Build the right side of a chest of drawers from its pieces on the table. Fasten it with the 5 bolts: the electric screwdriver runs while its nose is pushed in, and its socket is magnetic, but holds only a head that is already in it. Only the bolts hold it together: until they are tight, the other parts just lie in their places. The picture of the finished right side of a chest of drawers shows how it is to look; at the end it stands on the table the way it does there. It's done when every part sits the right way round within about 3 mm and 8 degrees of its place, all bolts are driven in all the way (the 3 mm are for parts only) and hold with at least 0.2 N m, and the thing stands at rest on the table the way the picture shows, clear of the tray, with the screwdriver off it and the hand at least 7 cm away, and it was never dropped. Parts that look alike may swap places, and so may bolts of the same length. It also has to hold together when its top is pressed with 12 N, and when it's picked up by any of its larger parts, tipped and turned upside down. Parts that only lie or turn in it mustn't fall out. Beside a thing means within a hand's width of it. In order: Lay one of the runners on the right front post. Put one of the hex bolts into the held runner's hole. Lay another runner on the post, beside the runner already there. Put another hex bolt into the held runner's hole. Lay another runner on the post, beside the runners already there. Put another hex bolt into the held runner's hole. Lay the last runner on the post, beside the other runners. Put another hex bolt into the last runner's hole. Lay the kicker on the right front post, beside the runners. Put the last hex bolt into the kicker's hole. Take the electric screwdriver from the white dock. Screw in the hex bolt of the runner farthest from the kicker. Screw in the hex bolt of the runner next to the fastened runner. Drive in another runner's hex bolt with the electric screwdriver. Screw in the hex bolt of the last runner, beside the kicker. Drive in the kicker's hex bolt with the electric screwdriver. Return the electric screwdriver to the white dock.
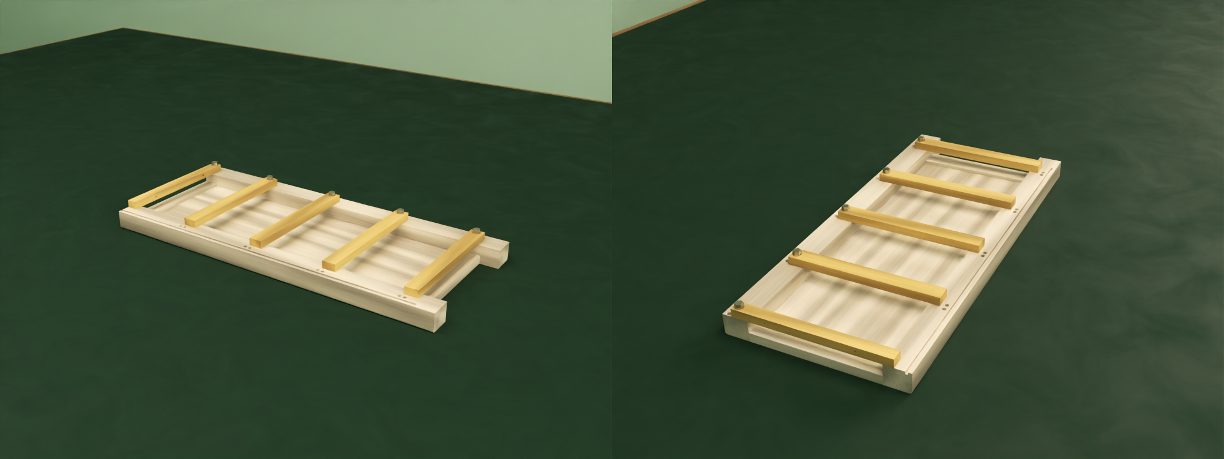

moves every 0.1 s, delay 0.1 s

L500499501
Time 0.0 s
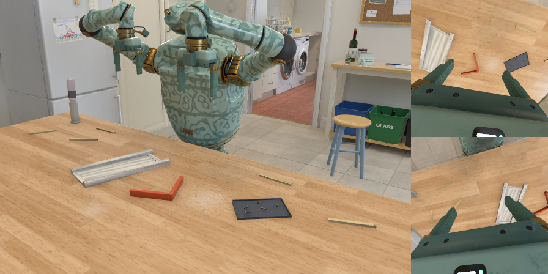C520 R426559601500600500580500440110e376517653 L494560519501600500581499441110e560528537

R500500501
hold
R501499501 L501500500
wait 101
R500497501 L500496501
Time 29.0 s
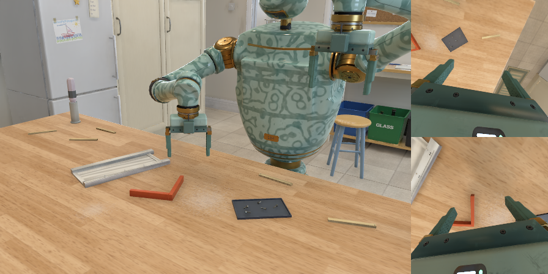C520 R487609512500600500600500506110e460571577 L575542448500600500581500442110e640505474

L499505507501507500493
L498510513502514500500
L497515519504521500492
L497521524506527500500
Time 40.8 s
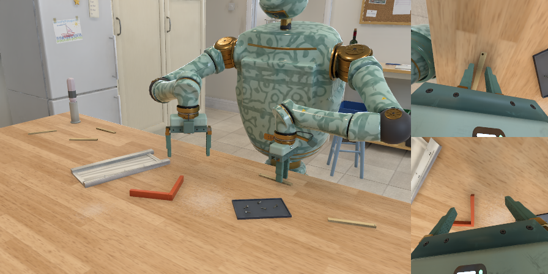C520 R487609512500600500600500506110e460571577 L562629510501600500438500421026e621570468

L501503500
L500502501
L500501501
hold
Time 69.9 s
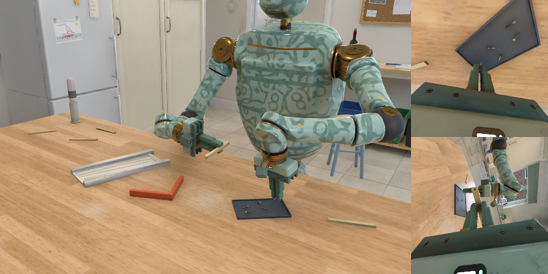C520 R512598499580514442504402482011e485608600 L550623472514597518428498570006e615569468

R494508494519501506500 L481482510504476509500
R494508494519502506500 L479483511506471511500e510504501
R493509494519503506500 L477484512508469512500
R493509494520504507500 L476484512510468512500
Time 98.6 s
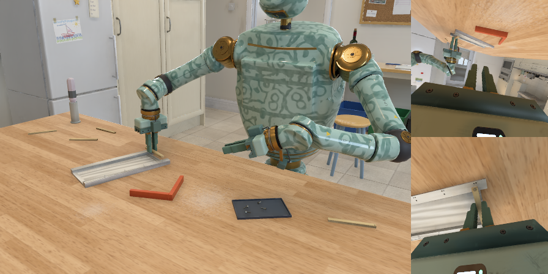C520 R451625559500600501580500560011e456577630 L514595489413535535463502407013e632588480

R501502500
R501502500
hold
R500501500
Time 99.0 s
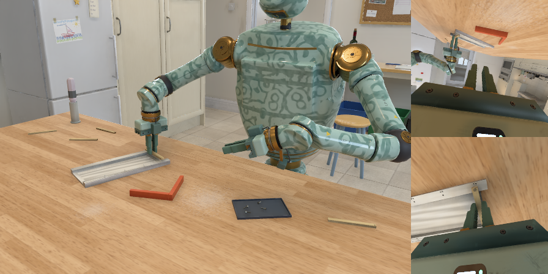C520 R451626559499600502580500560011e456577630 L514595489413535535463502407013e632588480

R499500500500501500500
R499500501
hold
R500500501500499500500
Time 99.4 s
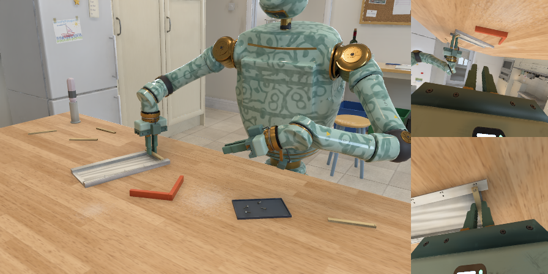C520 R451627559499600502580500559011e456578630 L514595489413535535463502407013e632588480

R501500501
hold
R501500500
hold
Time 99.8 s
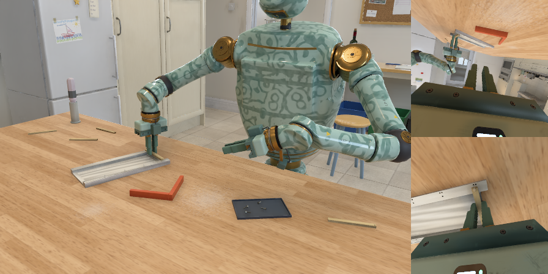C520 R451627559499600502580500560011e456578630 L514595489413535535463502407013e632588480

hold
hold
R500501500
R500501500499500499500
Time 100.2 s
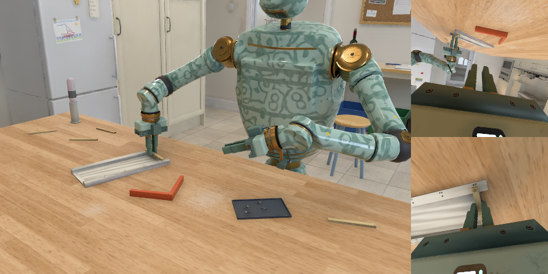C520 R451627559499600502580500560011e456578630 L514595489413535535463502407013e632588480

hold
hold
hold
hold
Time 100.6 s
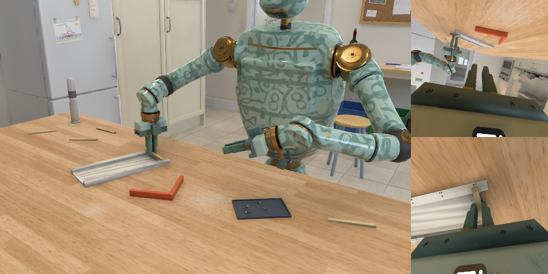C520 R451627559500600501580500560011e456578630 L514595489413535535463502407013e632588480

hold
hold
hold
hold
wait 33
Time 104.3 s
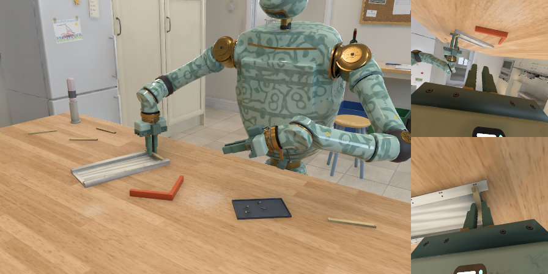C520 R451627559500600501580500560011e456578630 L514595489413535535463502407013e632588480

hold
hold
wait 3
R501501501500500500514
R501501501500500500507 L504500499499500499500
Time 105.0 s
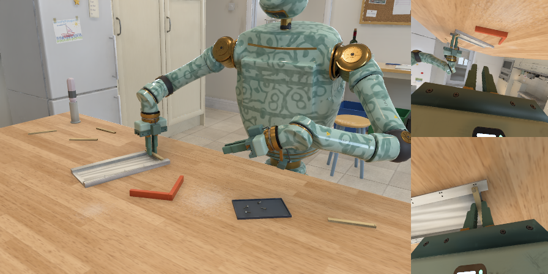C520 R451627559500600501580500560013e456578630 L514595489413535535463502407013e632588480

L509501497499499497503
R500499500499500500503 L517503493498499493500
L525505489497500489505
R500497500500500500500 L533507484495500486500
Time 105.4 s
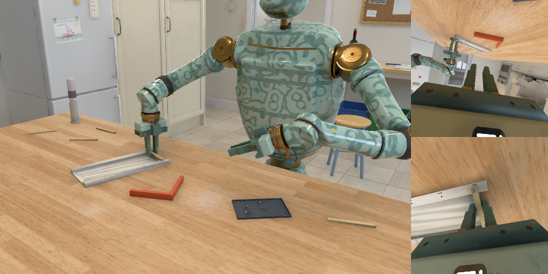C520 R451628559500600501580500560024e457578631 L520596486416543533465503407021e636585479

R500493500 L541509481494500483504
R501489501 L547511479494499481500
R500486501 L550513478494499480504
R500484500 L549514478494499480500
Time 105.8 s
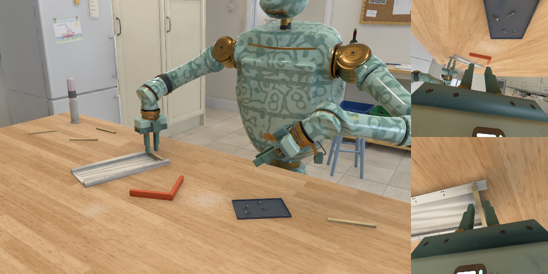C520 R451624559500600501580500560024e456576631 L539600477430566527467504406029e647573475

R500483499 L548513478493499480505
R500486499 L548514477493499479500
R500491500 L549515477493499479504
R500495501 L549517479494499480500
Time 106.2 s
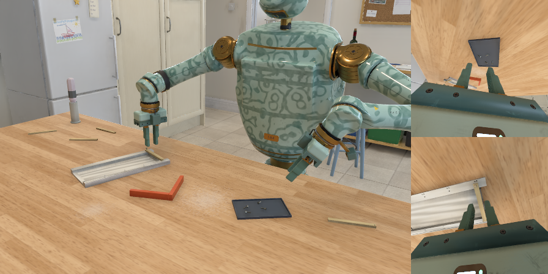C520 R451618559500600501580500560024e454572630 L560607467452586518470503405038e655563475

L549518479493499480504
L547519479493499481500
L546521478493499481503
L541521480494499482500
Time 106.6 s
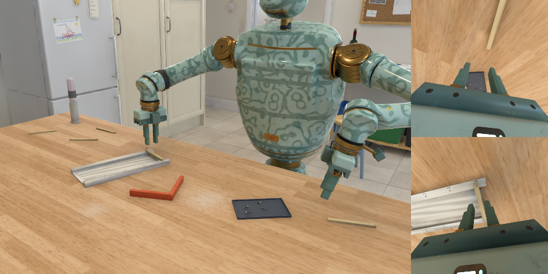C520 R451617559500600501580500560024e453572630 L581615458478597508472502404045e661558476

R501500500 L535520483495499485500
L526517488496499489500
L518514492497499493500
L509510496498500496500
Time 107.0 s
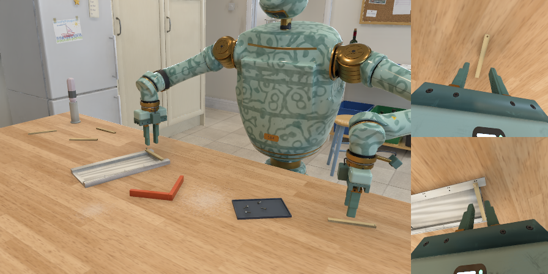C520 R451617559500600501580500560024e453572630 L595623451498600501474500403045e662558477

L503506499
L501503501
hold
hold
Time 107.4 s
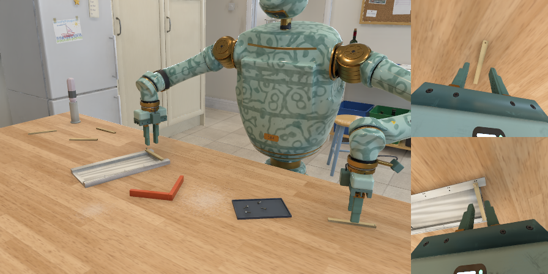C520 R451617559500600501580500560024e453572630 L596625450500600500474500403045e662559477

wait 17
L500500500500500500503
L501502500
L502504499500500500488
L504505498
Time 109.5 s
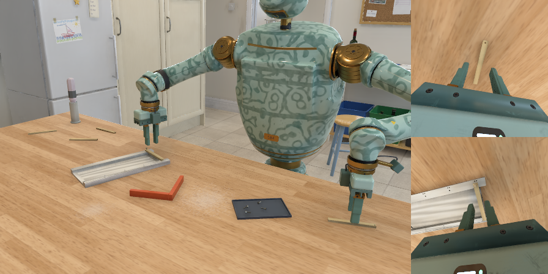C520 R451617559500600501580500560024e453572630 L596626450500600500474500403048e662559477

L506507499500499500489
L506508499
L505507499500500500497
L504505499
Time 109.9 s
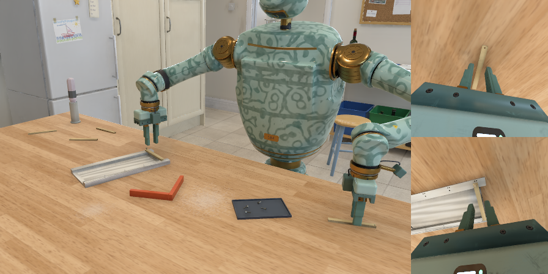C520 R451617559500600501580500560024e453572630 L598629450500600500475500403027e663559478

L502504500500500500495
L501503501
L501502501
hold
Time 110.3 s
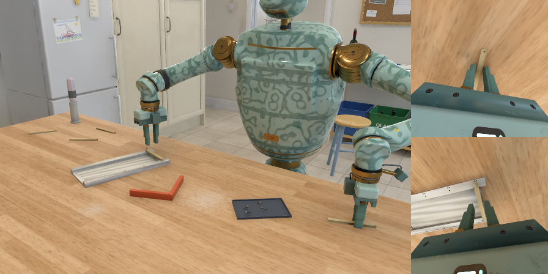C520 R451617559500600501580500560024e453572630 L599631449500600500475500403019e663560478

hold
L501500500500500500495
hold
hold
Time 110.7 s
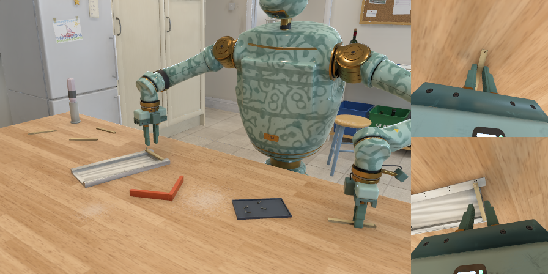C520 R451617559500600501580500560024e453572630 L600631449500600500475500403014e663560479

L500501500500499500486
hold
L500501500500500500500
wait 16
L500500500
L500498500
L500494500
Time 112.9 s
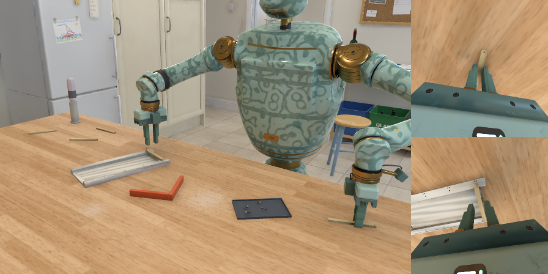C520 R451617559500600501580500560024e453572630 L600631449500600500475500403011e663560479

L500489500
L500485500
L500481500
L500480501
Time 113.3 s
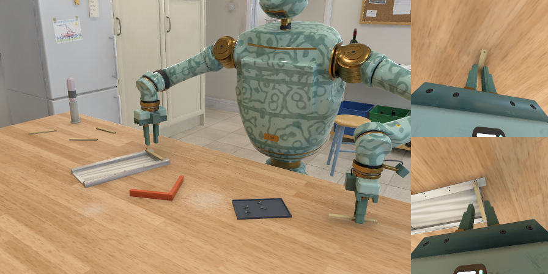C520 R451617559500600501580500560024e453572630 L600627449500600500475500403011e664558479

L500481501
L500484500
L500490500
L500494500
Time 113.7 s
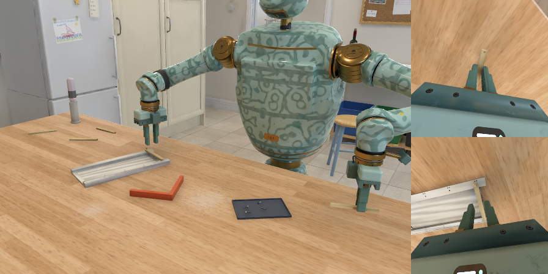C520 R451617559500600501580500560024e453572630 L600619449500600500475500403011e665555478

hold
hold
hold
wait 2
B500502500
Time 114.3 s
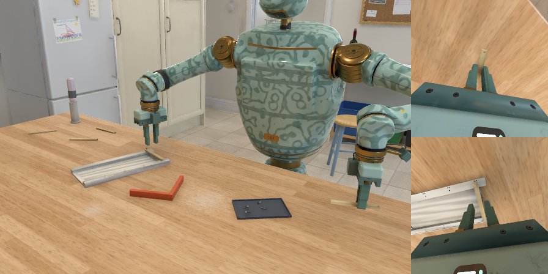C520 R451617559500600501580500560024e453572630 L599617449500600500475500403011e665555478

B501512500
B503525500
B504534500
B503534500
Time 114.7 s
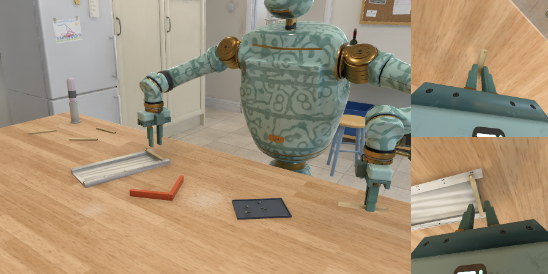C520 R457617554500600501580500560024e458572626 L605617444500600500475500403011e669555474

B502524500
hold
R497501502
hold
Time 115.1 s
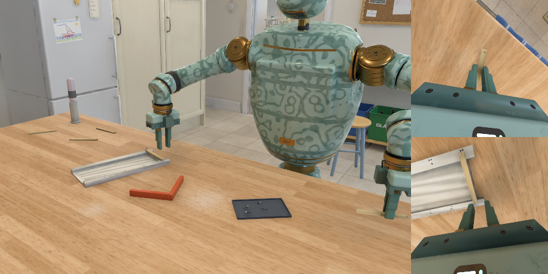C520 R463617548500600501580500560024e465572620 L611617439500600500475500403011e677555468

hold
hold
L500499501
hold
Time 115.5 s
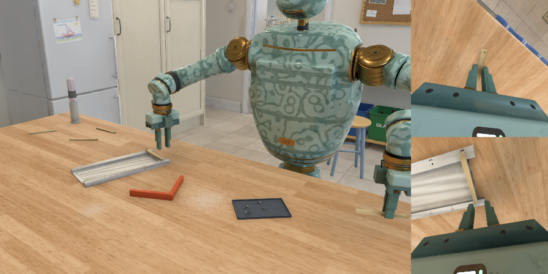C520 R463617548500600501580500560024e465572619 L611617438500600500475500403011e677555468

hold
hold
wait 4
R501499500
R503499497500498500500
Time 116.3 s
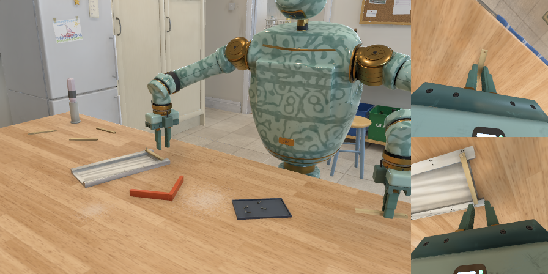C520 R463617548500600501580500560024e465572620 L611617439500600500475500403011e677555468

R507498493500495500503
R513498486500492500500
R519497480500488500495
R525496474500484500500
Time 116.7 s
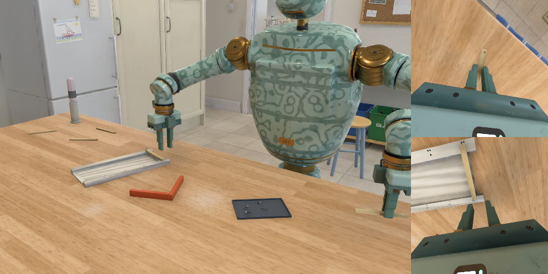C520 R466616545500600501575500566027e465573616 L611617439500600500475500403011e677555468

R528495469500481500500
R531495467500480500500e504511459
R533496466500479500497
R534498465499479500500
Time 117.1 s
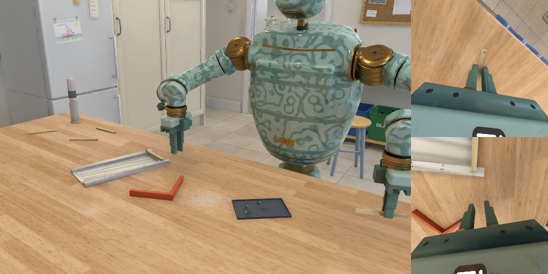C520 R478615532500600501554499584022e465577600 L611617439500600500475500403011e677555468

R534499465499479499500
R533499465500479499500
R533499465500480500500
R533501465499480500500e517500461
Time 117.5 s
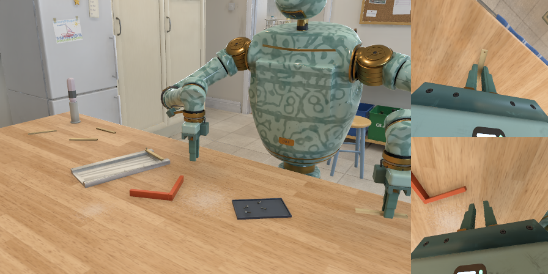C520 R493614516500600501524499597019e470580580 L611617439500600500475500403011e677555468

R533502466499479500497e518497463
R532502465499479500507
R532503463499479499508
R532504463499479500500
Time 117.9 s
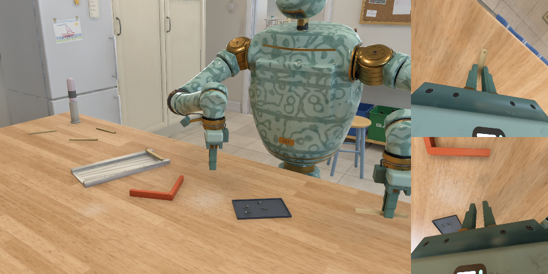C520 R507615500500600502492498600016e479579563 L611617439500600500475500403011e677554468

R532505464499479500500
R533506466499479500500e541509471
R531507468498481500500
R526510472498484499500
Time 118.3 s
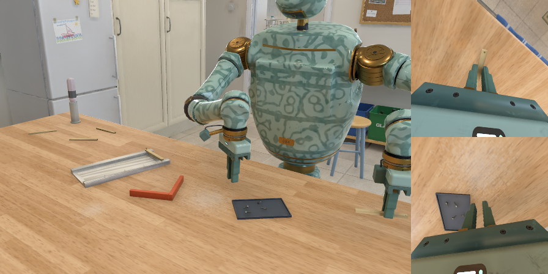C520 R522618484500600502460498592015e496581547 L611617439500600500475500403011e677555468

R521512478499486499503
R515513485499490500500
R509512491499495500494
R504509496499498500500
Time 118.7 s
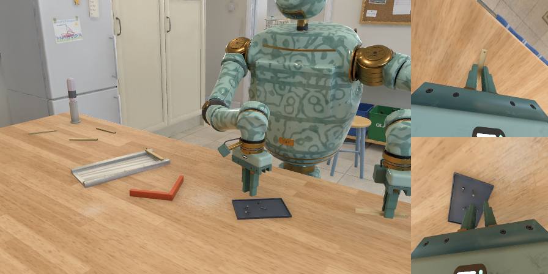C520 R532622473500600502441499581018e509582540 L611617439500600500475500403011e677555468

R500506500
hold
hold
hold
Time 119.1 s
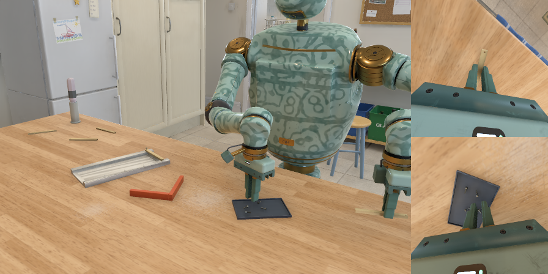C520 R533625472500600501439499580012e511582540 L611617439500600500475500403011e677555468

hold
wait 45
R500500500
R499501499500501500500
R498503497499503500500
